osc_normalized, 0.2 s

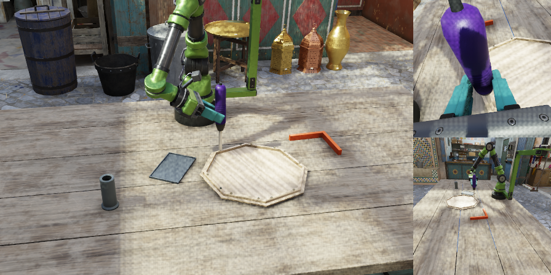R 288 26 910, -3 86 -51, 100 4 0, 33. Camera 1481 -205 1527, -86 14 -50, 16 99 1

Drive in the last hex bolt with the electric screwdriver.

[-0.003, -0.002, -0.003, 0.000, 0.000, 0.000, 0.99]
